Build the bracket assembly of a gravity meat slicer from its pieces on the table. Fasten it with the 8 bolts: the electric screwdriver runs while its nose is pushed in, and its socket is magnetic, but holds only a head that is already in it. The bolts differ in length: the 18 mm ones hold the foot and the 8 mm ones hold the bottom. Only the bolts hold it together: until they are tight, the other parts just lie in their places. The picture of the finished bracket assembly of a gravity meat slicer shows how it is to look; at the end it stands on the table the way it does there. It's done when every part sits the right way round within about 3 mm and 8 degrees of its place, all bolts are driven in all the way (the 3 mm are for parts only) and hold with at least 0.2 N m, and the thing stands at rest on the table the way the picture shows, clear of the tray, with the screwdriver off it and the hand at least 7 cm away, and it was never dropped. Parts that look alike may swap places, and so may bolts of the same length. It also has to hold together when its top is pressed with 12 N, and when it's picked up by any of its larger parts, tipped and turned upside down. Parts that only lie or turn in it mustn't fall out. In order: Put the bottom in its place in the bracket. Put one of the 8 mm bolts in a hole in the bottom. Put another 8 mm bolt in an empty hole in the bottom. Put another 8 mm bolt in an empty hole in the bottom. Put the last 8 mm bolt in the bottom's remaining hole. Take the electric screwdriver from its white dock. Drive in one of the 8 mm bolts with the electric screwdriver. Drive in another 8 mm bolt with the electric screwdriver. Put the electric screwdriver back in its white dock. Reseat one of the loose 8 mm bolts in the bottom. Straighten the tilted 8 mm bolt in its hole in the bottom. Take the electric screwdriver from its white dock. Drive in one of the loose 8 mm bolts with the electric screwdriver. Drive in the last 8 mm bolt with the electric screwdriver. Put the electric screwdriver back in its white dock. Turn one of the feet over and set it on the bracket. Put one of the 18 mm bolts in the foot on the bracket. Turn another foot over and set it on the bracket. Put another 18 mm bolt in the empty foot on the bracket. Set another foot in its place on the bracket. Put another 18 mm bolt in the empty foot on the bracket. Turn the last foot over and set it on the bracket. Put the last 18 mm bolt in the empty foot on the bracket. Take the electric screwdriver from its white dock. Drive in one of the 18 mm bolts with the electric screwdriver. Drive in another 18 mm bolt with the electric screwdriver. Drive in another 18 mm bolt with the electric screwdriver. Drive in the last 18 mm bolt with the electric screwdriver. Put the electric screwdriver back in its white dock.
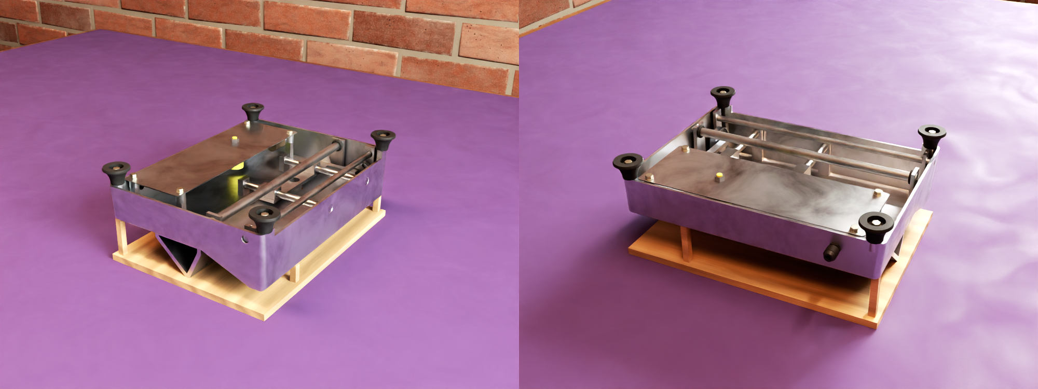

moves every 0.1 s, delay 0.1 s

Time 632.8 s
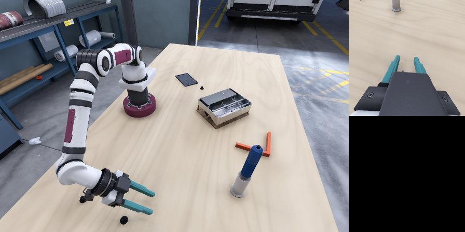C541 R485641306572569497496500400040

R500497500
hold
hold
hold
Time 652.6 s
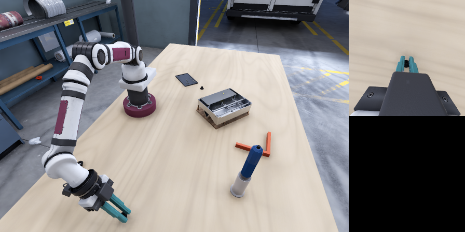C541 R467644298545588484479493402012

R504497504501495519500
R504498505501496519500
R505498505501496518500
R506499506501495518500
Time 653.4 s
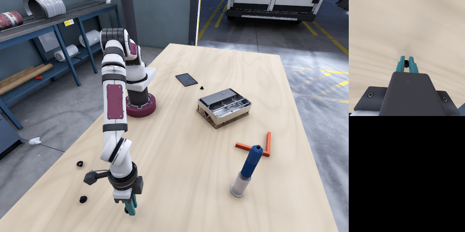C541 R471642302499599489497489401012

R505502507501495518500
R505502505501495519500
R505502504501495519500
R505503504501496518500
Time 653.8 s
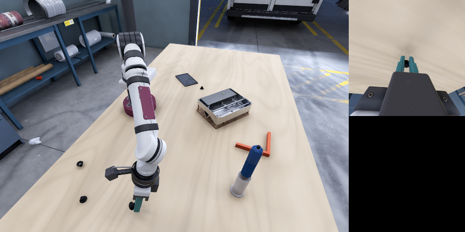C541 R473643305470595490507491401012

R504503503500496518500
R503504503500495518500
R503504503501495518500
R502505503501495519500
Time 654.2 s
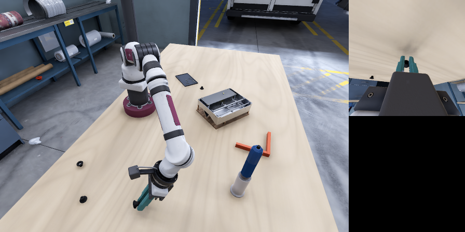C541 R475645306450586488515494401012

R502506502500496517500
R502506502500497513500
R501506501500498509500
R500505501500498506500
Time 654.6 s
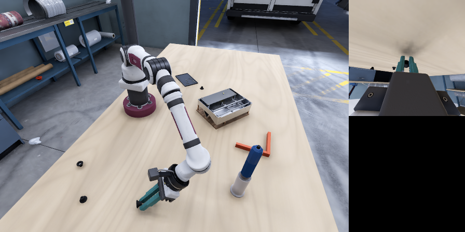C541 R475647307434573486520499402012

R500503500500499504500
R500501500
hold
hold
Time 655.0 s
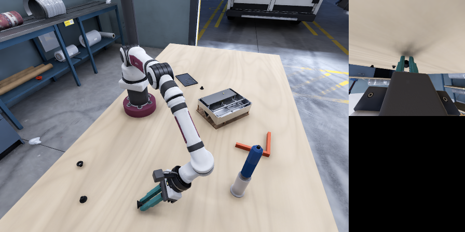C541 R475648307430570485522500402012

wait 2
R500501500
R500502500
R500502500
R500502500
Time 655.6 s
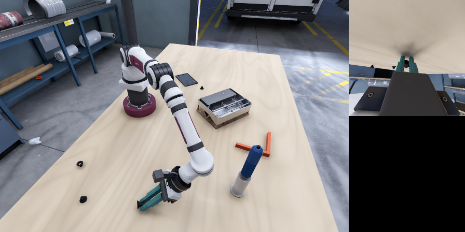C541 R475648307430570485522500402012

hold
R500501500
R500501500
hold
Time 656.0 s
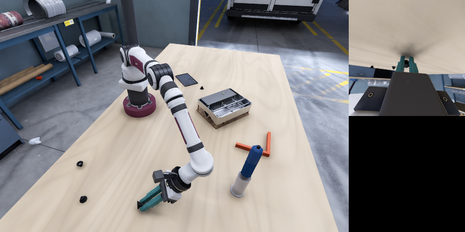C541 R475649307430570485522500402012

R500501500
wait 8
R500500500500499500524
hold
hold
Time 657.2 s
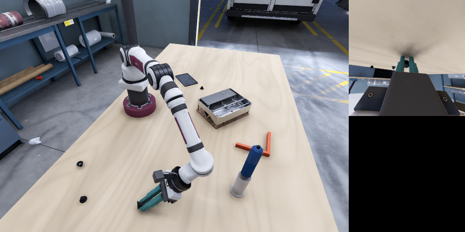C541 R475649307430570484522500403012

hold
hold
hold
hold
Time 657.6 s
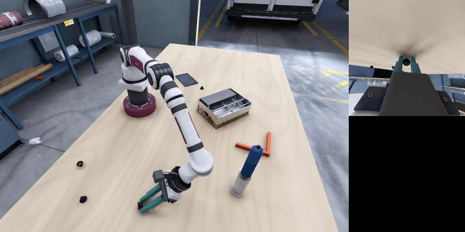C541 R475649307430570484522500403035

hold
hold
R501499500
hold
hold
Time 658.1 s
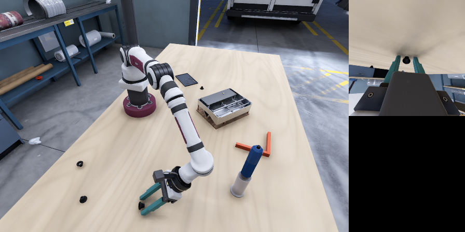C541 R475649307430570484522500403036

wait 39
R500500500500500500503
R500499500501501497500
R499499500502501493500
R499499500503500488496
R498498500503500484500
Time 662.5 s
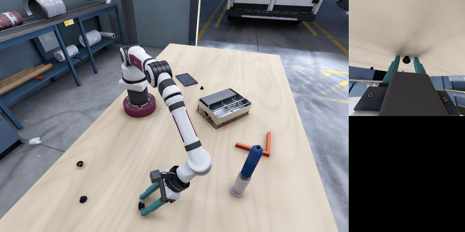C541 R475649307435575486522500402039

R499498499504500482500
R499498499504500481500
R499499499504500481500
R498499500504500481500
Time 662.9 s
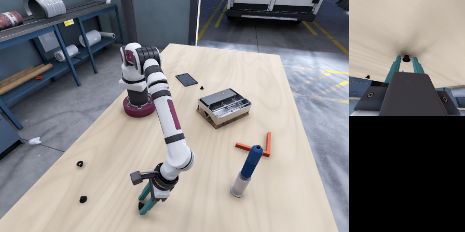C541 R475648307459591491522500402033

R498499500505500481500
R499499500505500480500
R499500500504501481500
R499501500504501481500
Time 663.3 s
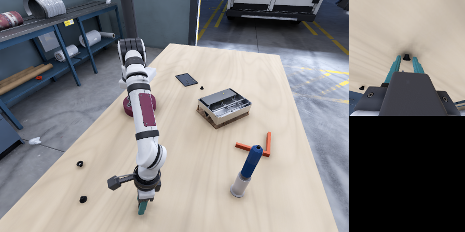C541 R474648307485599497522500402033

R499501500504500481500
R499501500504500481500
R498501500504500481500
R498501500504500481500
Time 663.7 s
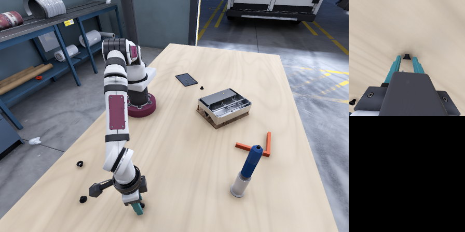C541 R474648307509600502521500402033

R499502500504500483500
R500502500503500487500
R500501499502500491500
R500501499501500494500
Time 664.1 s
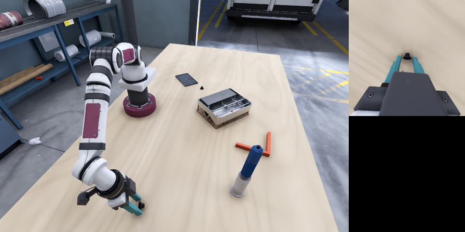C541 R473649307530595507521500402033

hold
hold
hold
hold
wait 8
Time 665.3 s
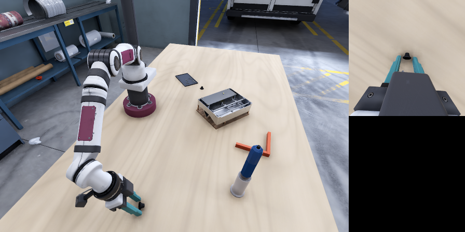C541 R473649307534594507521500402033

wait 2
R501500500
R502500501
R502500501500500500494
R501500500
hold
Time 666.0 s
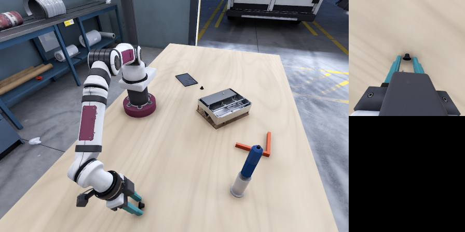C541 R474649307534594507521500402029

R500500500500500500494
hold
R500500500500500500494
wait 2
R500498500
R499493500
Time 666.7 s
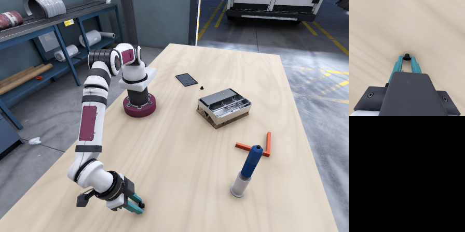C541 R474649307534594507521500402023

R499490500
R499491500
R500492499
R500492499
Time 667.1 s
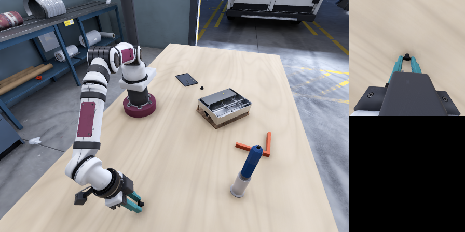C541 R474646307533594507521500402023

R500494500
R500497500
R500499500
hold
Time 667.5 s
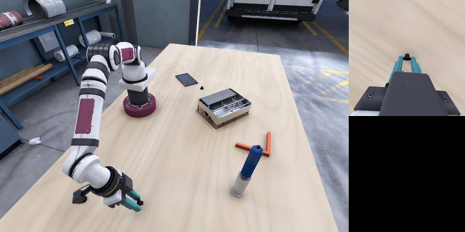C541 R474643307534594507521500402023

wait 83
R500499500
R501490502
R504479504499499500500
R515478514497496502500
R527484525495492505500
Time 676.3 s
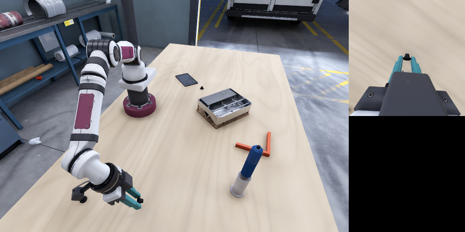C541 R474639308533594507522499402023

R535489532493489506500
R539492535492488507500
R541495537492488507500
R542496539492488507500
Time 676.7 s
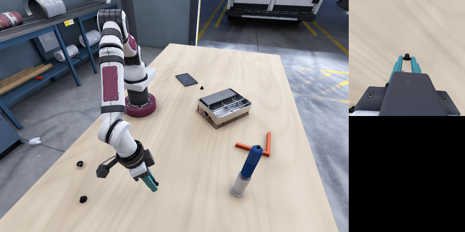C541 R488634319525597500535491407023

R541496540492488506500
R540495540491487506500
R540495539491487506500
R541496537492487507500
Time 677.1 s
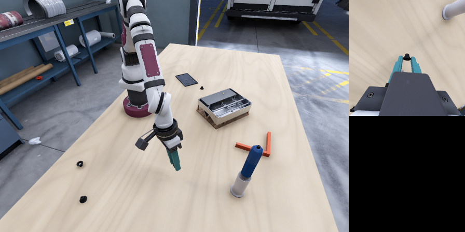C541 R507632337515598489554483418023

R541496536492488507500
R540496536492488506500
R540495538491488506500
R540496540491487506500
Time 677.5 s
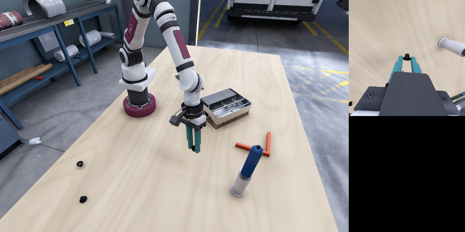C541 R523630352508597478569479431023

R540496541492487506500
R539497540492488506500
R540496538491488507500
R542495536491488507500
